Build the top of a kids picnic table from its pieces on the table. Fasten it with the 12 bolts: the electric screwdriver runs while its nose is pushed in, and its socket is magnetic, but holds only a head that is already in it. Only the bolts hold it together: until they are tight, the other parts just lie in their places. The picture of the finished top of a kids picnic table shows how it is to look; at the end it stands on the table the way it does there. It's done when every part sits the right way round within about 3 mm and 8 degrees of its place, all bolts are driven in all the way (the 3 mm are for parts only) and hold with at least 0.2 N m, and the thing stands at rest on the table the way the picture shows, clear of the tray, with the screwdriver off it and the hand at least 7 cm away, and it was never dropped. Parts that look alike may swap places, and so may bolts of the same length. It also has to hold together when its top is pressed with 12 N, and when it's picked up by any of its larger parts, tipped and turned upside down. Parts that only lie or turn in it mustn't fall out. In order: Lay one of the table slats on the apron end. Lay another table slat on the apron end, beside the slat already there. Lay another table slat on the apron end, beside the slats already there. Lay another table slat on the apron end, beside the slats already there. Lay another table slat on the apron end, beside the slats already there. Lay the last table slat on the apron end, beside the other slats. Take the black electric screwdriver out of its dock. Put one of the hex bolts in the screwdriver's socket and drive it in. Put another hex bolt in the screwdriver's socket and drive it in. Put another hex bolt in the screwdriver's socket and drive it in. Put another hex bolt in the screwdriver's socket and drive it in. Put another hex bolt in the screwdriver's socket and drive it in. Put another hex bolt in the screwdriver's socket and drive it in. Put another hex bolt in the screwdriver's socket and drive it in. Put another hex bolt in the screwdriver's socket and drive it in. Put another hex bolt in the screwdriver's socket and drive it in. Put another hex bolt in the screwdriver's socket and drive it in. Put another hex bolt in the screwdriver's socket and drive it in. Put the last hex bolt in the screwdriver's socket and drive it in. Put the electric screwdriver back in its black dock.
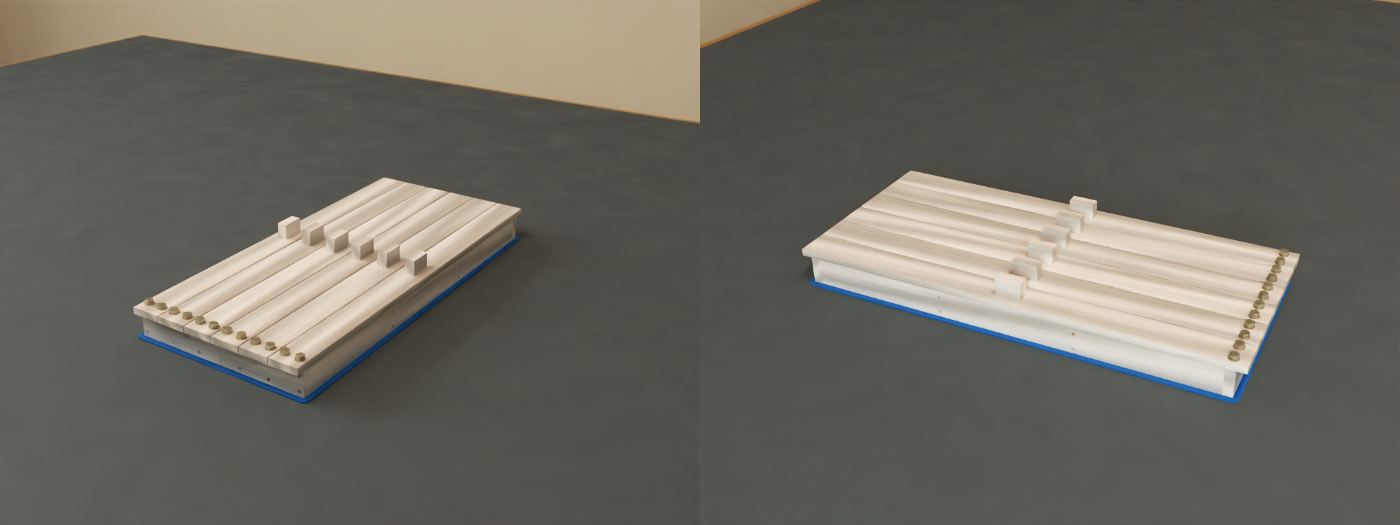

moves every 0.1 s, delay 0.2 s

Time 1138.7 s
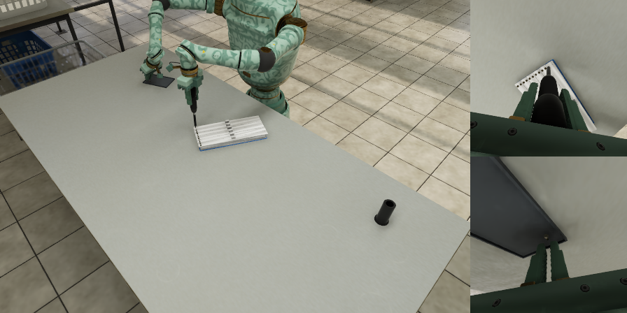C545 R378741646463588530435499424008e406653688 L455702534502600498553501585034e526658539

R500502501493500492500
R501502501496500495500
hold
R500500500499500499500
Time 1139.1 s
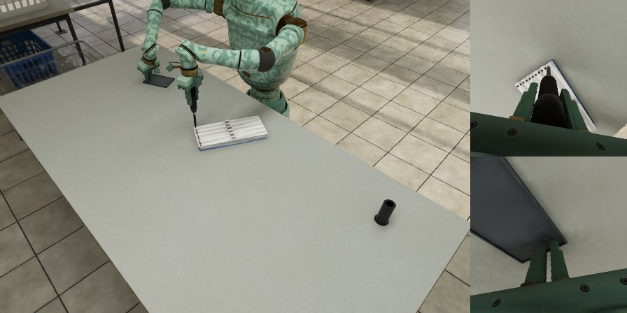C545 R378742646474594521435499424008e406654695 L455702534502600497553501585034e526658539

hold
hold
R501499501
hold
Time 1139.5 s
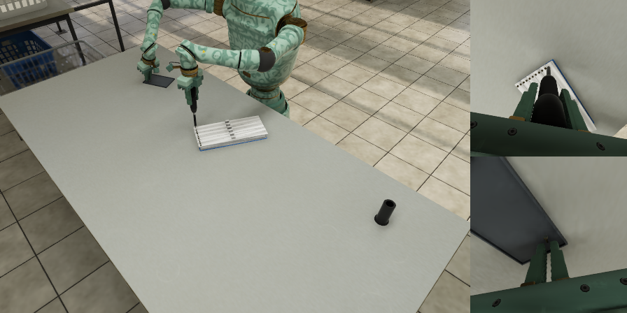C545 R378742646475594521435499424008e406655696 L455702534502600497553501585034e526658539

hold
hold
hold
hold
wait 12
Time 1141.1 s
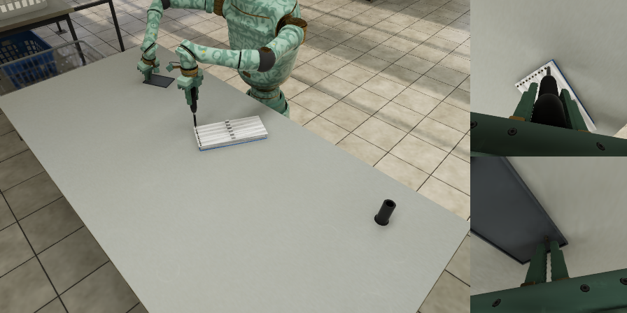C545 R378742646474594521435499424008e406655696 L455702534502600497553501585034e526658539

hold
hold
hold
hold
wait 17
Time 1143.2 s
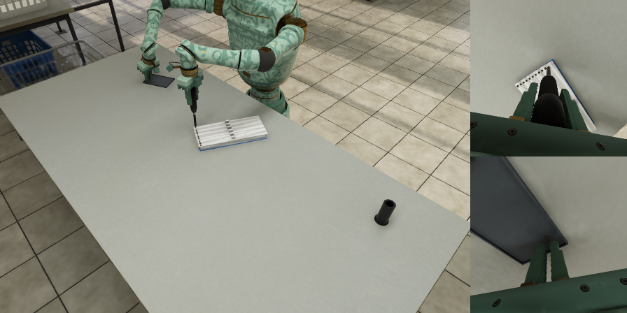C545 R378742646474594521435499424008e406655696 L455702534502600497553501585034e526658539

hold
hold
hold
hold
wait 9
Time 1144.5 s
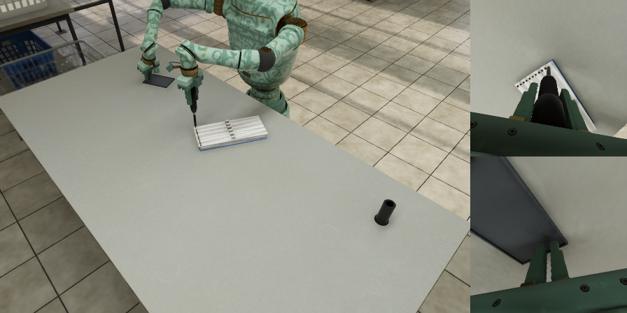C545 R378742646474594521435499424008e406655696 L455702534502600497553501585034e526658539

hold
hold
hold
hold
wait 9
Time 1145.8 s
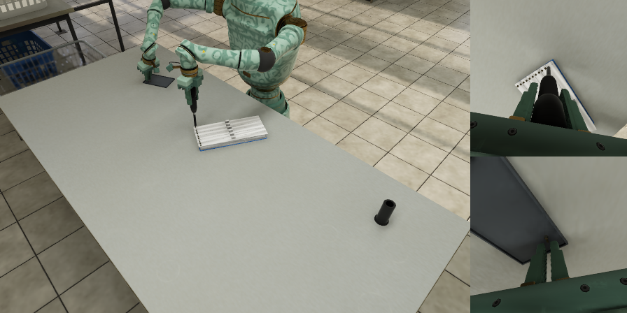C545 R378742646474594521435499424008e406655696 L455702534502600497553501585034e526658539

hold
hold
hold
hold
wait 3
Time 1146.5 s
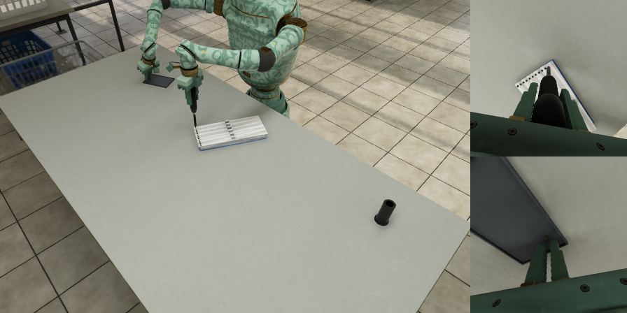C545 R378742646474594521435499424008e406655696 L455702534502600497553501585034e526658539

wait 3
R501501500 L501500500
R501502500 L501501501
R500502500 L501501501
R500502500 L501501501
R501502500
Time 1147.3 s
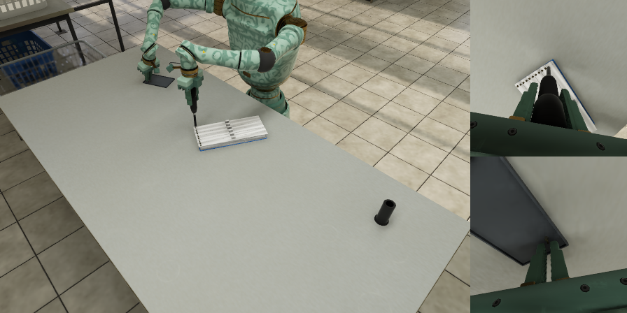C545 R378743646475594521435499424008e406655695 L455702534502600498553501585034e526658539

R501502501 L501500500
L500500500
hold
R500500500 L500499501
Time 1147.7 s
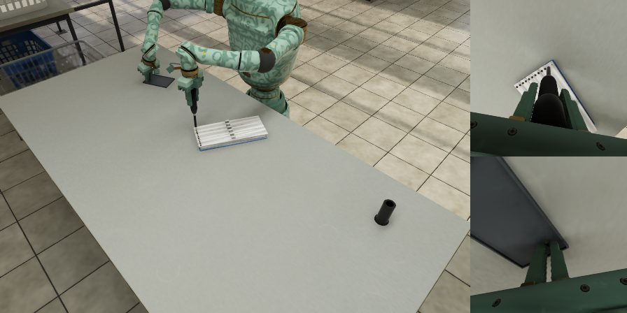C545 R378744646474594521435499424008e406656695 L455703534502600497553501585034e526659538

R500500500500500500503
R500500500500500500503
R501500501500500500496
R501500501
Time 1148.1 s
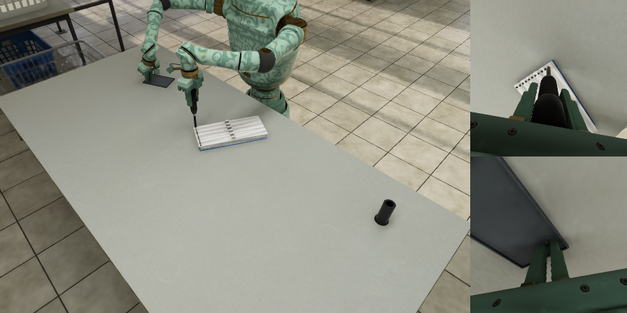C545 R378744646474594521435499424011e406656695 L455704534502600497553501585034e526659538

hold
hold
R500500501500500500495
hold
